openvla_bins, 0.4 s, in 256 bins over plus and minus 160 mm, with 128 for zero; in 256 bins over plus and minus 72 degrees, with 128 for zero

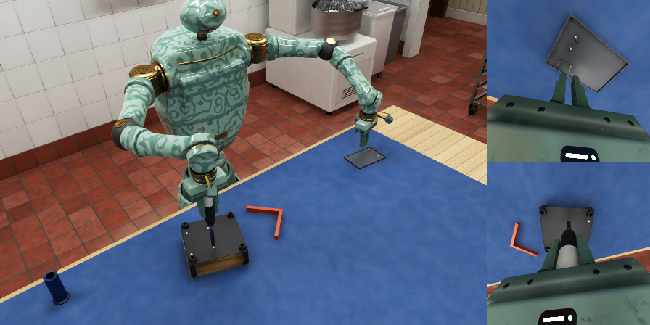R -99 135 1147, 5 81 59, -85 34 -40, 30. L 507 -83 1713, 5 81 59, -65 47 -60, 12. Base. Camera 1008, -5 -81 -59

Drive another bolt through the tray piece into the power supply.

129 133 131 128 128 128 0 128 128 128 128 128 128 51 128 128 128
